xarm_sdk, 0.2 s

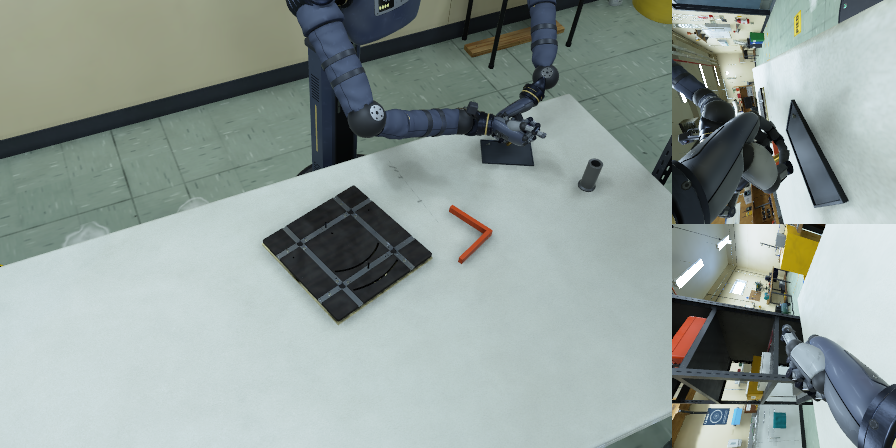R 562 162 202, 33 88 35, 92 -21 -33, 0, tips 54 100 78, 22 35 62, 6 30 59, -11 27 53, -27 39 71. L 472 165 34, 59 -49 -64, 64 77 0, 0, tips 19 -41 106, 19 -51 107, 6 -45 63, -10 -43 56, -22 -42 51. Base. Camera 1246 -1119 1369, -49 41 -77, 64 77 0
right.set_servo_cartesian([561.8, 161.8, 202.3, -43.8, -61.2, -63.0])
right.set_gripper_position(0)
right.move_thumb(54.1, 99.8, 77.6)
right.move_index(22.2, 34.8, 62.4)
right.move_middle(5.5, 30.4, 59.1)
right.move_ring(-11.4, 26.6, 53.4)
right.move_little(-27.4, 39.3, 71.3)
left.set_servo_cartesian([472.0, 165.3, 34.1, 179.9, 50.5, 140.1])
left.set_gripper_position(0)
left.move_thumb(18.8, -40.8, 106.0)
left.move_index(19.4, -50.6, 106.8)
left.move_middle(6.3, -44.8, 62.7)
left.move_ring(-10.4, -42.6, 56.1)
left.move_little(-22.0, -42.2, 51.0)
base.move(0.0, 0.0, 0.0)

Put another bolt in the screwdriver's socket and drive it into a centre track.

right.set_servo_cartesian([560.6, 162.7, 201.9, -43.7, -60.7, -63.3])
right.move_thumb(54.2, 99.8, 77.5)
right.move_index(22.1, 36.0, 61.2)
right.move_middle(5.3, 32.4, 58.6)
right.move_ring(-10.9, 27.8, 51.3)
right.move_little(-27.7, 39.9, 68.7)
left.set_servo_cartesian([474.5, 163.6, 37.7, 179.9, 53.2, 140.0])
left.set_gripper_position(3)
left.move_thumb(17.8, -47.2, 102.2)
left.move_index(20.1, -45.7, 103.4)
left.move_middle(6.3, -44.9, 62.8)
left.move_ring(-10.6, -42.8, 55.9)
left.move_little(-21.6, -42.2, 50.9)
